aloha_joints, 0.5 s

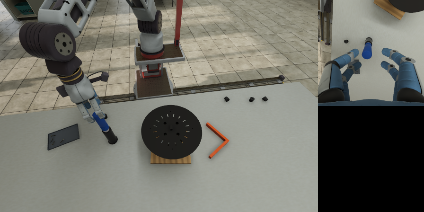R joints 23 38 72 1 70 -44, 900 -256 265, 0 1 -100, 94 34 1, 53, tips 18 -36 147, 18 34 147, -18 33 147, -18 -33 147. Torso joints 380. Base. Camera 1235 -56 672, -62 6 -78, 13 99 -3
[0.404, 0.664, 1.261, 0.012, 1.221, -0.760, 0.42, 0.018, -0.036, 0.147, 0.018, 0.034, 0.147, -0.018, 0.033, 0.147, -0.018, -0.033, 0.147, 0.380, 0.000, 0.000, 0.000]

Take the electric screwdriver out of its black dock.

[0.416, 0.667, 1.268, 0.003, 1.204, -0.767, 0.39, 0.018, -0.033, 0.146, 0.018, 0.033, 0.146, -0.018, 0.033, 0.146, -0.018, -0.033, 0.146, 0.380, 0.000, 0.000, 0.000]
